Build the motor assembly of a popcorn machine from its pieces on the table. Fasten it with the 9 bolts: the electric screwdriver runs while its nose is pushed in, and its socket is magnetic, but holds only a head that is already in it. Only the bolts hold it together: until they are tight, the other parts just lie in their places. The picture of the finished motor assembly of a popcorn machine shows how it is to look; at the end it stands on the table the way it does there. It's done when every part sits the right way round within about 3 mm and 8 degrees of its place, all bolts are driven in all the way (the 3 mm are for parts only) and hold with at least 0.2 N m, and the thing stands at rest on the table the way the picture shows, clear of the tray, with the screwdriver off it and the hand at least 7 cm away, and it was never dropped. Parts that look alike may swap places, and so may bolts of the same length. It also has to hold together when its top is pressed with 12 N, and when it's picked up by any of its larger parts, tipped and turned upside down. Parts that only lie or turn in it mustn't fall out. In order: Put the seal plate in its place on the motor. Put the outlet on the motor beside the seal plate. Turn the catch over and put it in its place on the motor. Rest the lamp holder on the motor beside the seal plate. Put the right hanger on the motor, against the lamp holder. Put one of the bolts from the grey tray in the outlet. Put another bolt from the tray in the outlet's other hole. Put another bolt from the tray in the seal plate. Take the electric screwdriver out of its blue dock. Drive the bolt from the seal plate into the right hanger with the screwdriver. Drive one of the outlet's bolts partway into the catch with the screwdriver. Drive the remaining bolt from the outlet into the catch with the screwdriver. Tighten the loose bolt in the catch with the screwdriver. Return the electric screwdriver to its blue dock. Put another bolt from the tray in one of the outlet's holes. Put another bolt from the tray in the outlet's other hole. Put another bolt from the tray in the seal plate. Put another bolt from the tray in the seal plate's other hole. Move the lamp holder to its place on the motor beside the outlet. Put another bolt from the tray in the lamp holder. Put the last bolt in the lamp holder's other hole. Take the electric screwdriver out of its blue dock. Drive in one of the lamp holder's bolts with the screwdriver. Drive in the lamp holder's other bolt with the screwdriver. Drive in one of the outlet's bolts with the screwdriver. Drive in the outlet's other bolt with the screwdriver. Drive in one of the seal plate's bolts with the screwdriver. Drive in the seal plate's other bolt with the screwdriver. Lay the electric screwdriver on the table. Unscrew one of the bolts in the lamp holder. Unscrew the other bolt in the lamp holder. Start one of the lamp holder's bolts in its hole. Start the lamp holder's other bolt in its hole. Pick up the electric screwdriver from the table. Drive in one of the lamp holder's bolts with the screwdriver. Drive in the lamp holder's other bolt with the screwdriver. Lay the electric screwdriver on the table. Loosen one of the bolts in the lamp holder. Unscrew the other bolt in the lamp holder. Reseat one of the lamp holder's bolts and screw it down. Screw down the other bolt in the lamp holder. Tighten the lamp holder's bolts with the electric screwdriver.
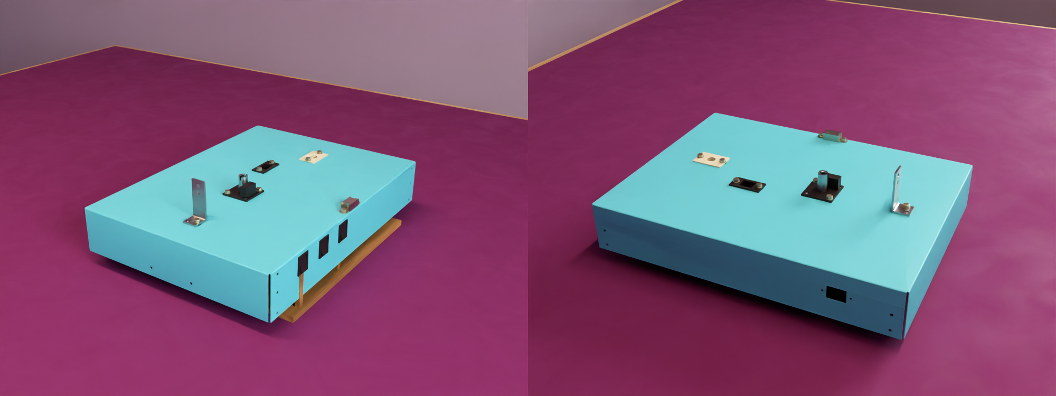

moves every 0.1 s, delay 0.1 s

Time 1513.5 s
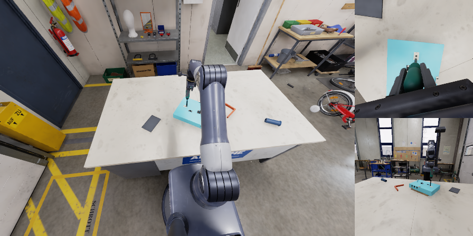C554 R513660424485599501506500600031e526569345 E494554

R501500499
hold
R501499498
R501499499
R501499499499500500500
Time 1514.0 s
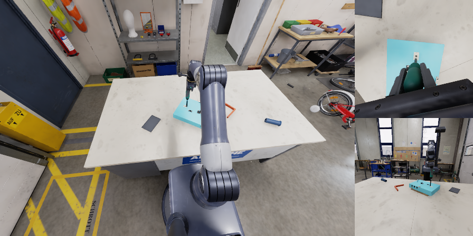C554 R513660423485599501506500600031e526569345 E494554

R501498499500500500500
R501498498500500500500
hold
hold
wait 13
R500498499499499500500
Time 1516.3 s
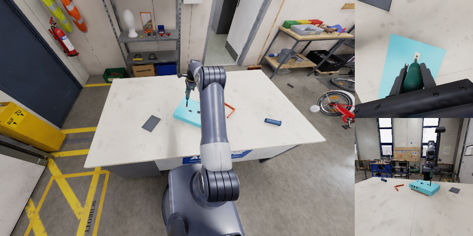C554 R513660423485599497481500598031e526571346 E494554

hold
hold
hold
hold
hold
hold
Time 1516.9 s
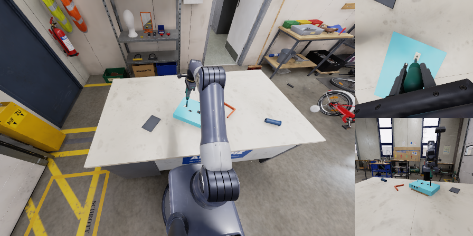C554 R513660423485599497479500598031e526571346 E494554

hold
hold
hold
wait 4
R501498498500499500500
R501498498500493500500
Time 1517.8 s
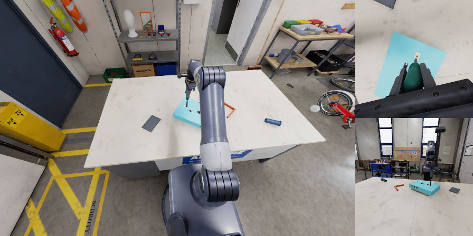C554 R513660423485599497479500598031e526571346 E494554

R501498498499486500500
R501498497499482500500
R501498497500482500500
R501498497500489500500
R501498498499496500500
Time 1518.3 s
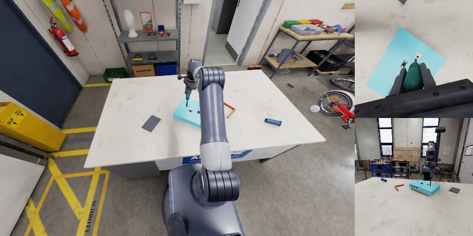C554 R513660422486599493455500590031e526572347 E494554

hold
hold
hold
hold
hold
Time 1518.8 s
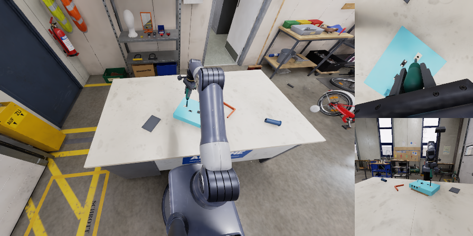C554 R514660422486599493452500588031e526573347 E494554

hold
hold
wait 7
R500498498499496499500
R501498498499489499500
R502498497499483500500
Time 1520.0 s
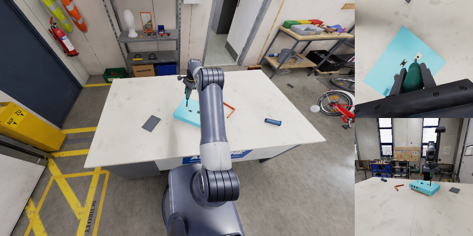C554 R513660422487599492448500586031e526573347 E494554

R502498497500482500500
R501498497500486500500
hold
R500498499499498500500
hold
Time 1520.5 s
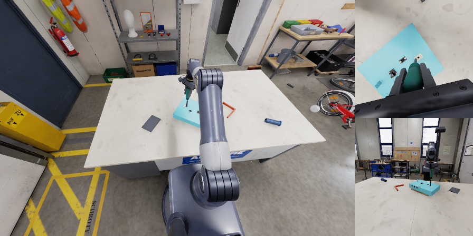C554 R514660422489599490430500572031e525574348 E494554

hold
hold
hold
hold
hold
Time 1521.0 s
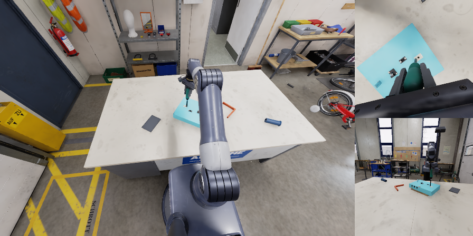C554 R514660422489599489430500571031e525574348 E494554

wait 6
R501498498500497500500
R501498498500489500500
R502498498499484500500
R501498498499482500500
R501498498500485500500
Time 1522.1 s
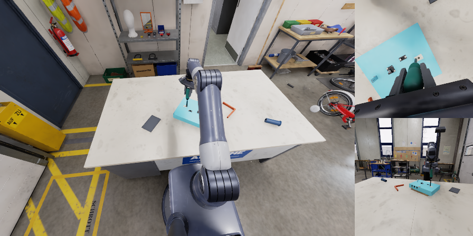C554 R514660422491599487419500558031e525575349 E494554

R500498498
hold
hold
hold
hold
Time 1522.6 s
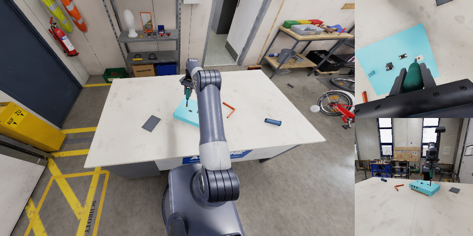C554 R514660422493599487413500550031e524576349 E494554

hold
hold
hold
hold
hold
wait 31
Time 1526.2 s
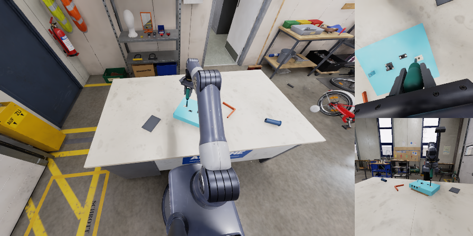C554 R514660422493599487413500550031e524576349 E494554

hold
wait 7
R500496499
R500492499
R501487498
R502484497
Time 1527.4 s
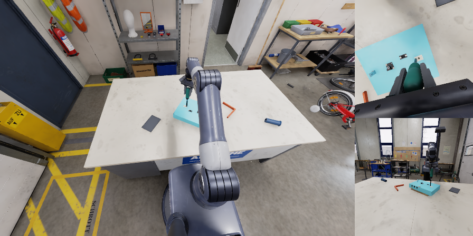C554 R514658421492599486413500550031e524576349 E494554

R504485499
R506488502
R506492503
R503496501
hold
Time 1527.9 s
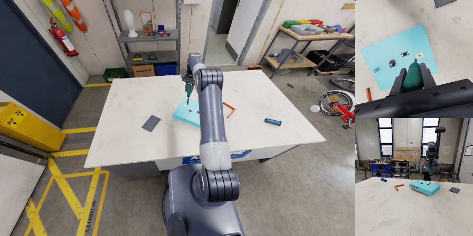C554 R516653422492599486413500550031e525574348 E494554

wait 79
R500497499
R500489499
R502479499
R513481495500504504500
R527492491499510510500
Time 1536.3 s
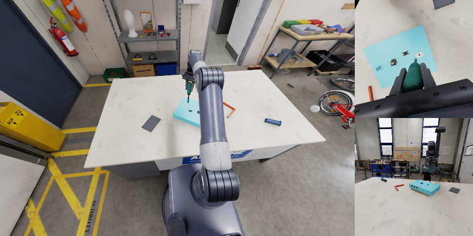C554 R518647422490599487414498552031e527571346 E494554

R535501488498515514500
R534505486499516514500
R533506487500517514500
R532504489500517514500
R532504491500518513500
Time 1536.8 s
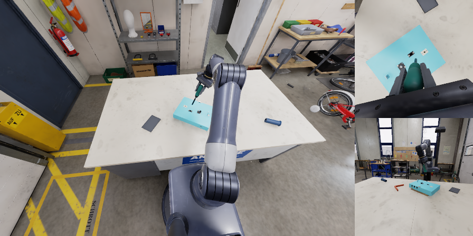C554 R536650416460592493437479575031e544566342 E494554

R530503492500518513500
R527504492501518512500
R526505493501518512500
R526505495501518512500
R527505496501519511500
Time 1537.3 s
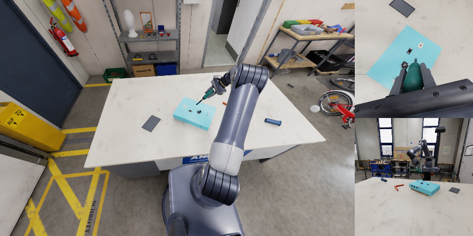C554 R550652413442581509469468590031e556564338 E494554

R527505495501519511500
R527505494501519511500
R527506493501520510500
R527507493501520510500
R528506493502520509500
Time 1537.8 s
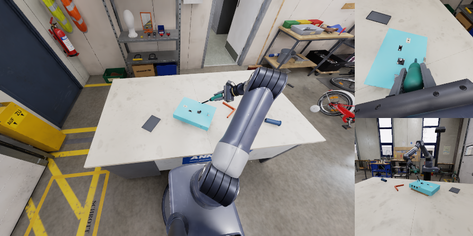C554 R566657410435566537516464592031e569565332 E494554

R527505493501519509500
R528505493501520509500
R530506493501520509500
R530506493501520508500
R529507494500520508500
